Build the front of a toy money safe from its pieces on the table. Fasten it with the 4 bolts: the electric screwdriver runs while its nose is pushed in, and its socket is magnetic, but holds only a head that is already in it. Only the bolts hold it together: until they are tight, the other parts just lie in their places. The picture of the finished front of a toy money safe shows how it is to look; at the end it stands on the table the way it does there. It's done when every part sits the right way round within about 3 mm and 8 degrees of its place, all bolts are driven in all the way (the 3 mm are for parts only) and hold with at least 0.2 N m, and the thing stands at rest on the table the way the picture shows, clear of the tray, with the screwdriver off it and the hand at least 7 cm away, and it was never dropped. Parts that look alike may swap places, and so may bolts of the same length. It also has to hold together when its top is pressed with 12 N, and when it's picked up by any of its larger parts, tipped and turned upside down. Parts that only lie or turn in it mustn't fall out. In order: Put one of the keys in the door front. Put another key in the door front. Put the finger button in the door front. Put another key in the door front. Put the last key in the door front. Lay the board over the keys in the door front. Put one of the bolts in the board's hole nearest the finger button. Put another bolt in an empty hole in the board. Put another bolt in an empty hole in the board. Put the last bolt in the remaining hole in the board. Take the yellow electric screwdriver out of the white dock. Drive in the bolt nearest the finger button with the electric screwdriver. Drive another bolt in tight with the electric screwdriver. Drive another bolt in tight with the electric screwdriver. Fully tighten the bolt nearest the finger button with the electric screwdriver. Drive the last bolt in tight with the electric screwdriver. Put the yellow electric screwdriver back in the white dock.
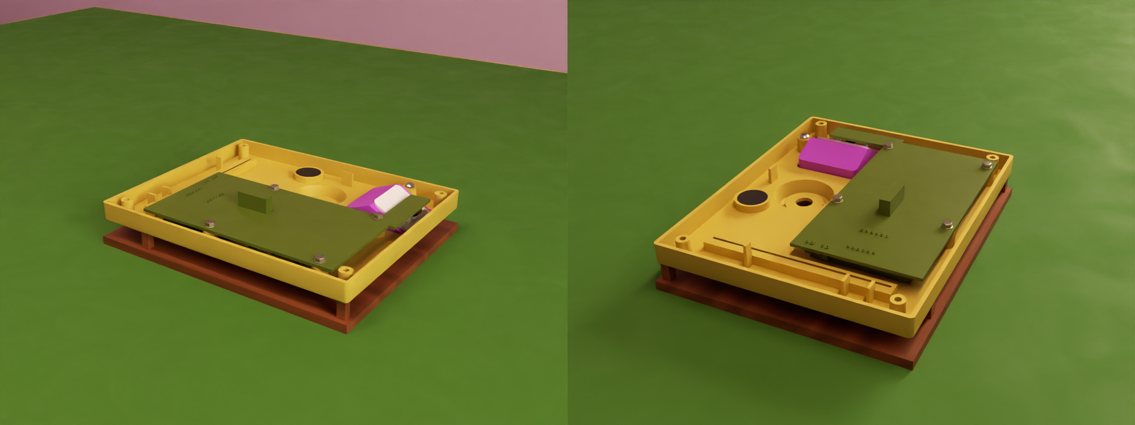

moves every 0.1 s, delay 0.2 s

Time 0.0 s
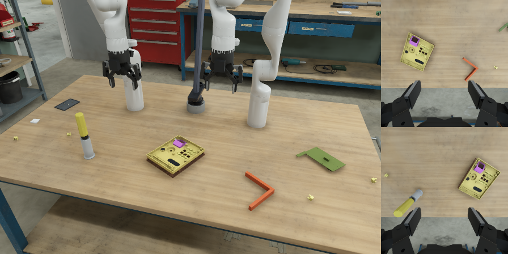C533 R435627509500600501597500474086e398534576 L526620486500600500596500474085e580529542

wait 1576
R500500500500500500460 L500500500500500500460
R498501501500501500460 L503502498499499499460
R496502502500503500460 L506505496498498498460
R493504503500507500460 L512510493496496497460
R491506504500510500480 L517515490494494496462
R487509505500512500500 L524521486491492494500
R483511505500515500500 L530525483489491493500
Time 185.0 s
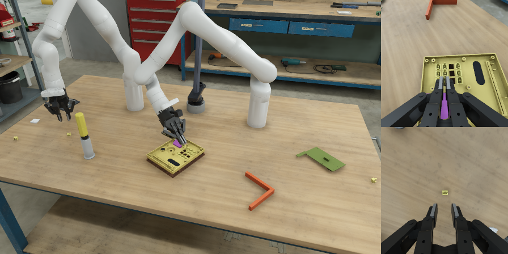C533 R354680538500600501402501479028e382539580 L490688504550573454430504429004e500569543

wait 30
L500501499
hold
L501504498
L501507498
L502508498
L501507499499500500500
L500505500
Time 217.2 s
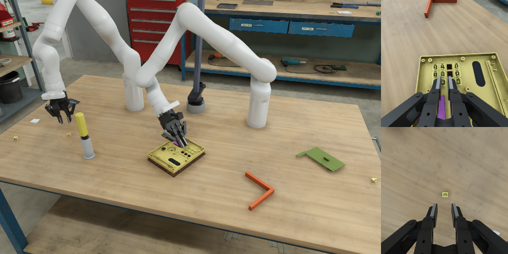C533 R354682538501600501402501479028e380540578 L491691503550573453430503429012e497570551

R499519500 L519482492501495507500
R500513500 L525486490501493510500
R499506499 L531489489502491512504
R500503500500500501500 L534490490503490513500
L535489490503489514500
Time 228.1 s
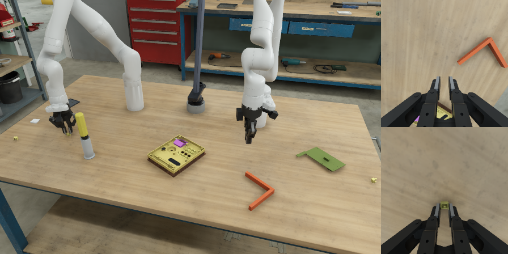C533 R353698538500600501402500480015e372547569 L555669481501600499499499400016e570532534

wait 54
R500499500
R500495500
R502490499499499500500
R506486498499498500500
R513484500500495500500
R520481501501492500500
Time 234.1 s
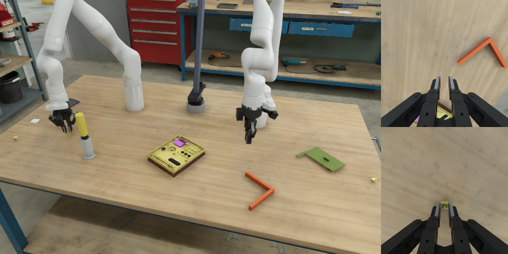C533 R354695538500600500402500479015e373546570 L555669481501600499499499400016e570532534

R529481500500488500500
R537484500500485500500
R542489500500483500500
R543492499500482500500
R544495499500481499500
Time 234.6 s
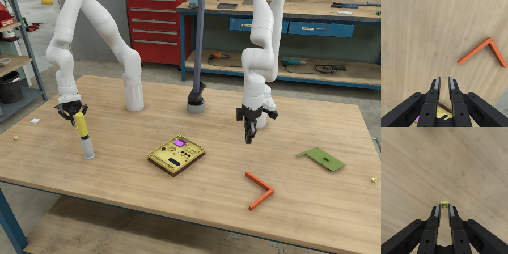C533 R369686538499600500409499459015e383539576 L555669481501600499499499400016e570532534

R543497499500481499500
R543500499500482499500
R543501500500482500500
R543501499500481500500
R542500498499481500500
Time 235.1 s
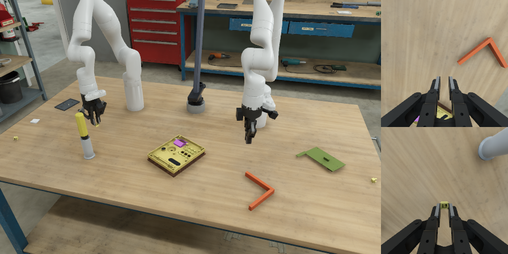C533 R389684538500600500426500433015e394535577 L555669481501600499499499400016e570532534

R542500496499482499500
R540500495500482499500
R540500494500481499500
R541500492500481500500
R542499491500481500500
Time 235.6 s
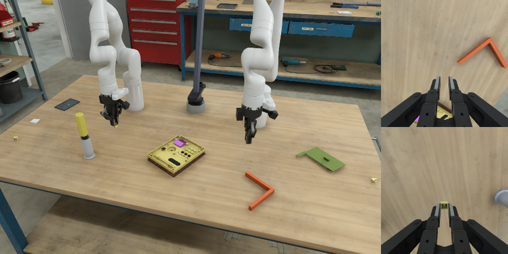C533 R414684536500600499456499410015e402534573 L555669481501600499499499400016e570532534

R543498489500482500500
R542497486499482499500
R542497484500481499500
R541497482500481500500
R540498481500482500500
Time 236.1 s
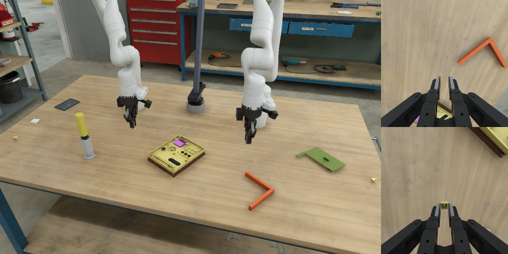C533 R436683530500600499489499401015e409536565 L555669481501600499499499400016e570532534

R538498481499482500500
R538497480499481500500
R539496480499481500500
R538496478499482500500
R537497478500482500500
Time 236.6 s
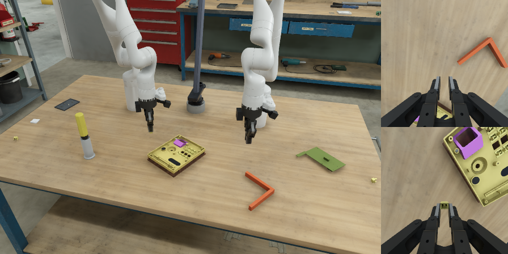C533 R457682520501600498524498403015e416541554 L555669481501600499499499400016e570532534

R536497478500481500500
R536498479499481500500e511518475
R535499477499482500500
R533502478499484500500
R530506481499486500500
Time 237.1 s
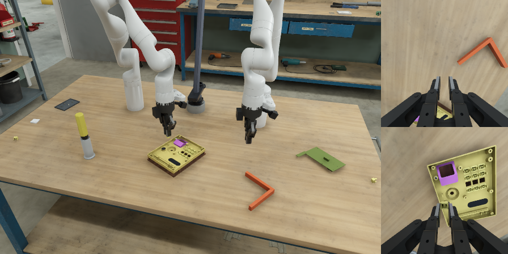C533 R476680509501600498556498417015e422549542 L555669481501600499499499400016e570532534

R524510485499488500500
R516513489500492501500
R510514493500495500500
R505514497
R501511499
